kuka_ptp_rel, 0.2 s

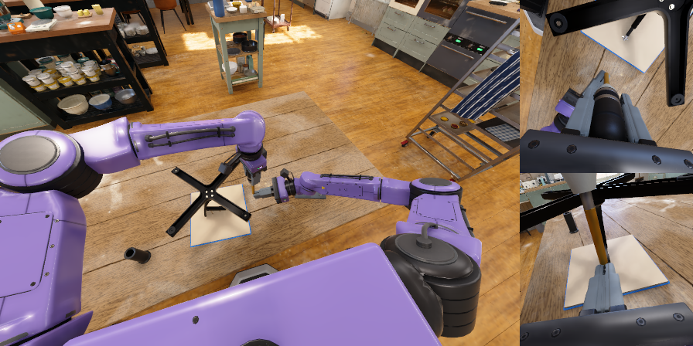R joints 46 63 93 105 -5 -36 70, 429 -92 126, 17 95 -28, 98 -18 0, 1. L joints 106 5 76 90 -47 -92 37, 431 -79 265, 1 -1 -100, 95 31 0, 34. Torso joints 810. Base. Camera 119 -20 754, 54 -15 -83, -27 -96 0

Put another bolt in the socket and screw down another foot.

R: PTP_REL {A1 -0.14, A2 -0.07, A3 0.05, A4 -0.14, A5 0.09, A6 -0.08, A7 -0.15}
R: GRIP(0.0)
L: PTP_REL {A1 -2.22, A2 0.49, A3 2.13, A4 -0.03, A5 -1.22, A6 -2.56, A7 -11.24}
L: GRIP(0.2)
SET_torso({t1 0.9})
